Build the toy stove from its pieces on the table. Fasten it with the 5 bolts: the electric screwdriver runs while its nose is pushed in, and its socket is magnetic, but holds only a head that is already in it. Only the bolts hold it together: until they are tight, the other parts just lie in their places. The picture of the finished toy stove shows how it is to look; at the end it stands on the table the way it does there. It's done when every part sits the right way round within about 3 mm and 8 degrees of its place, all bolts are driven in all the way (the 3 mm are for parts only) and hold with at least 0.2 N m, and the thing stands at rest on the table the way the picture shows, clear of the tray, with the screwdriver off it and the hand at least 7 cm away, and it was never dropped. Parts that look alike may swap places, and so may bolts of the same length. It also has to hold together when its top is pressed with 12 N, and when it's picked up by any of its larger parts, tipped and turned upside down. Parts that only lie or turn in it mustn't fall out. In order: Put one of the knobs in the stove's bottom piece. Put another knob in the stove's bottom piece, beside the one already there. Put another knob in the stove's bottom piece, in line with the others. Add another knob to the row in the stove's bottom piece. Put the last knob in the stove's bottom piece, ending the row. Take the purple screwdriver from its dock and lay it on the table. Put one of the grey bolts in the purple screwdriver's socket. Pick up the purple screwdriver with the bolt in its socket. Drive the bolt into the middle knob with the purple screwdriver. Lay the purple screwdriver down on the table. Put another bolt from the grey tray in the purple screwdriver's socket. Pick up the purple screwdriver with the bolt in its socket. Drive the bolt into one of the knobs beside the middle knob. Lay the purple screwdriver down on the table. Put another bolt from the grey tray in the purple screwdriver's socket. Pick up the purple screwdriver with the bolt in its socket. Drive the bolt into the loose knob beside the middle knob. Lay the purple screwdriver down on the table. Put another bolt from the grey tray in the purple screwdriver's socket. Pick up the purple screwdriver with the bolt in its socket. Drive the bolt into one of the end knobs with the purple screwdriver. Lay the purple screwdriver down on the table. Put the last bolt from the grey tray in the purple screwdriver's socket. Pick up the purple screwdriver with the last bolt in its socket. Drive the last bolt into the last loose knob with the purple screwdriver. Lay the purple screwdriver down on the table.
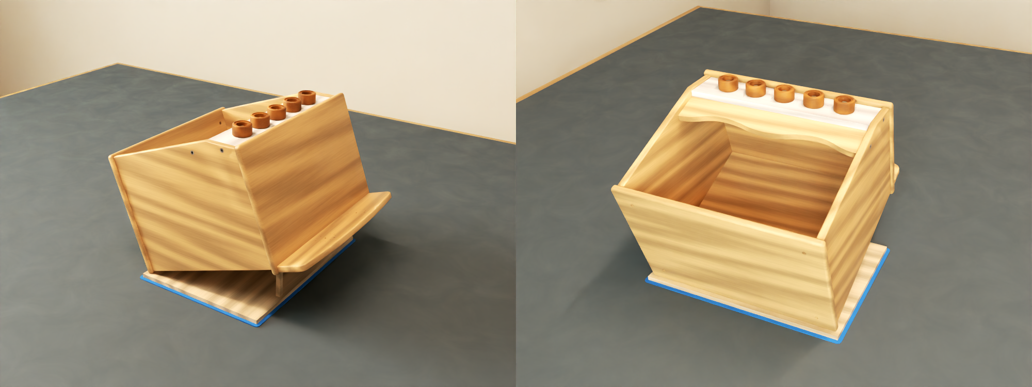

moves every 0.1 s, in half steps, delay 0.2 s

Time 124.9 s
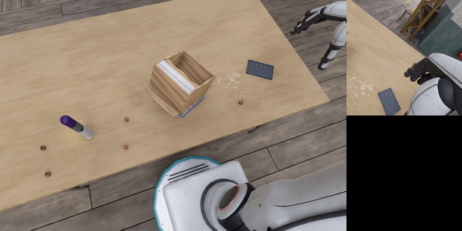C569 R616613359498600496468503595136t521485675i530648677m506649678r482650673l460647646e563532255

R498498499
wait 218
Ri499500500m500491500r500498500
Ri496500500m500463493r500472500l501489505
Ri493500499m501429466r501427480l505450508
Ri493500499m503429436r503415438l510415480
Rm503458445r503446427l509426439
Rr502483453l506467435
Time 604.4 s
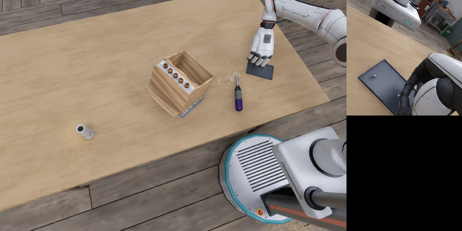C569 R616698408501600499493499400000t524558654i527574656m510563596r486559585l469557577e645607349

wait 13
Rt501503499
hold
hold
Ri500498499
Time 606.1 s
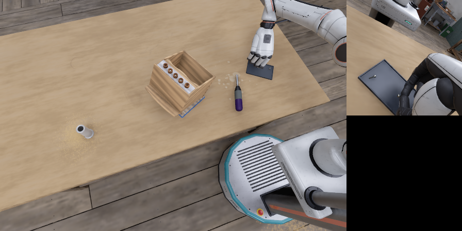C569 R616698408502600499493499400000t525558654i527574656m509562596r486559585l469557577e645608349

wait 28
R499496497501498503500
R497490498498490506500
R497486498498478511500
R495488497496464514500
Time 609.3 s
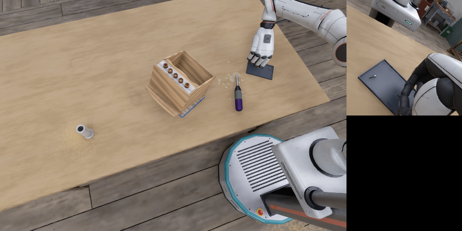C569 R616698408501600499494499400000t525558654i527574656m509562596r486559585l469557577e645607349

R493494496495454516500t500503498
R491498499494448520500
R491498499493444522500
R489498498493442522500
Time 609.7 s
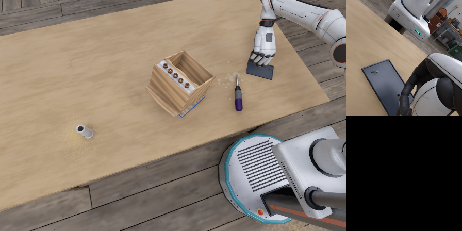C569 R614696407491599495519497402000t525558654i527574656m509562596r486559585l469557577e643609349

R489500498493442522500
R489500498493442522500
R489500498495442523500
R489500498495444523500
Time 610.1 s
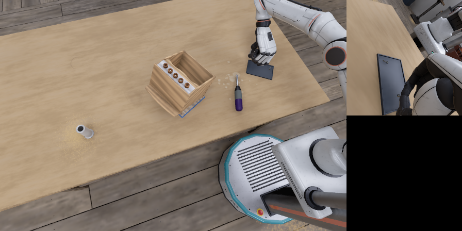C569 R611696407478596484559500419000t525558654i527574656m509562596r486559585l469557577e640612349

R488500500493444522500
R488502500493442522500
R488502500495442523500
R487500499497444524500
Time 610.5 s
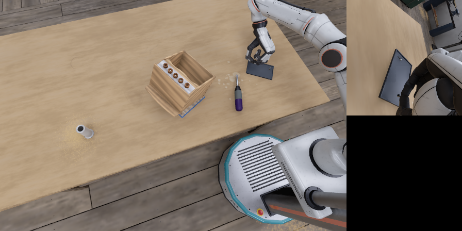C569 R608696407472590467587510451000t525558654i527574656m509562596r486559585l469557577e636613348

R487500499497444524500
R486500500495444523500i500498500
R486498500497442524500
R484500499497444524500
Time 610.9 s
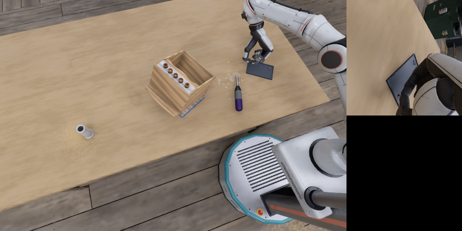C569 R605697406474583451596525491000t525558654i527574656m509562596r486559585l469557577e634610346

R485500498497444524500
R485502498497444524500
R483500497497444524500
R483498497497444524500
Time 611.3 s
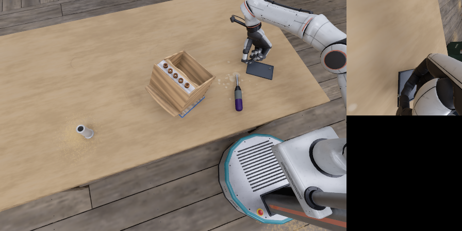C569 R602697406483577438588541526000t525558654i527574656m509562596r486559585l469557577e633606343

R483500497497446524500
R484500495497446524500
R483500494496444526500
R483498494497444527500
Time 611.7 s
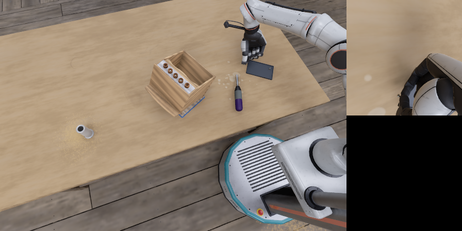C569 R598697404501571430556558559000t525558654i527574656m509562596r486559585l469557577e632602340

R484500492496446526500
R484498492496446526500
R484500492496444526500
R485498490496446526500
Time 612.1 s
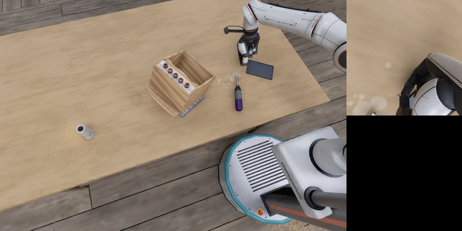C569 R595698403519569430516568572000t525558654i527574656m509562596r486559585l469557577e633597337

R484500488496444526500
R486500489496446526500
R484500488495444527500
R487500487493446526500
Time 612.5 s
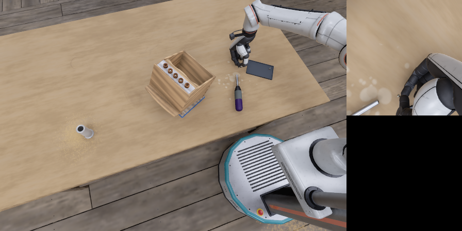C569 R592698401535571439472570566000t525558654i527574656m509562596r486559585l469557577e634594335

R486500484493446526500
R486500484493444526500
R486500484494446525500
R489502484493454522500
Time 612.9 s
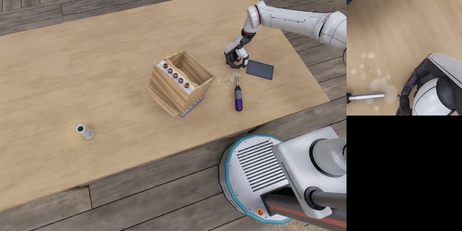C569 R589699399546576453436564542000t525558654i527574656m509562596r486559585l469557577e635592334

R492502483494464517500
R493504484495478511500
R495504485497488508500
hold
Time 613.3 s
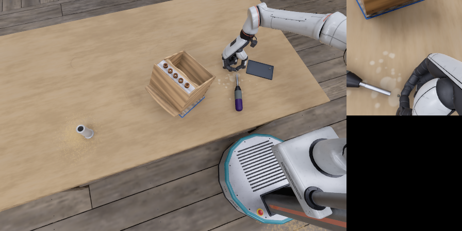C569 R586700396548581467417554512000t525558654i527574656m509562596r486559585l469557577e635592334

R502498497499500502500t501503498
hold
hold
hold
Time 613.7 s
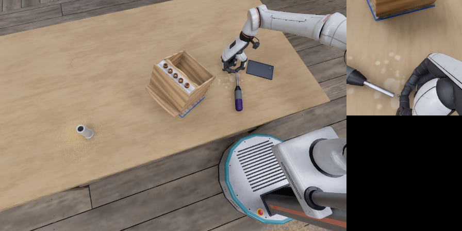C569 R586701395548582469415552506000t525558654i527574656m509562596r486559585l469557577e635592334

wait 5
R504498498
R506496494
R507496493
R505498492
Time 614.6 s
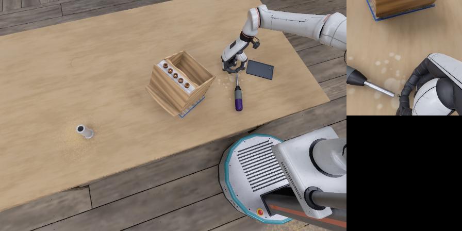C569 R586701394548582469415552506000t525558654i527574656m509562596r486559585l469557577e636592334

R503500492
R500498493
R502498494
R502498494
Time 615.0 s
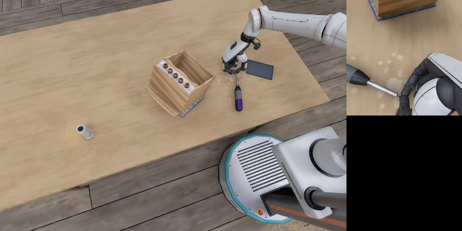C569 R586701393547582469415552507000t525558654i527574656m509562596r486559585l469557577e636591333

R500500496
R500500496
R502500497
R501500498t501504498
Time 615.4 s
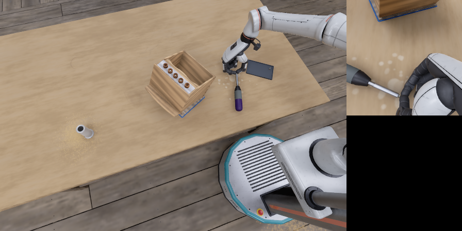C569 R586701392547582469415552506000t525558654i527574656m509562596r486559585l469557577e636590332

R501500498
hold
R504500498
hold
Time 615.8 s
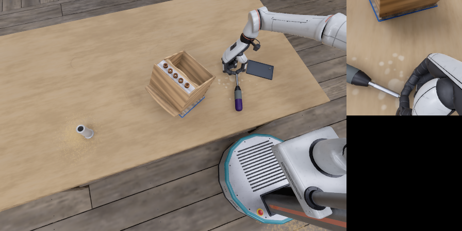C569 R586701392547582469415552506000t525558654i527574656m509562596r486559585l469557577e636590332

R502500497507500500500
R502498497520500498500
R502494494527500498500
R502494494527500498500
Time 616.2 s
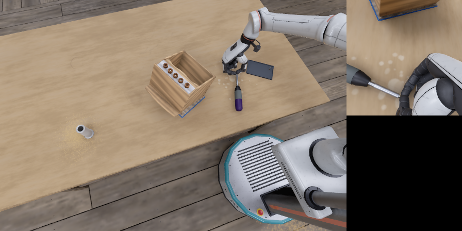C569 R586701392547583472415551508000t525558654i527574656m509562596r486559585l469557577e636589331

R502494494521500504500
R502496497511500512500
R507496497505502522500
R508496498503504533500
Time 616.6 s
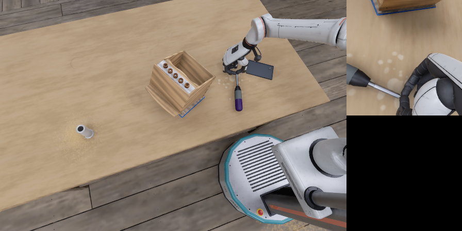C569 R586701391547587485415549517000t524558654i526575657m509562596r486559585l469557577e638581323

R508496498503506540500
R511498497502508542500
R511498497504508543500t501503498
R510498499504506543500
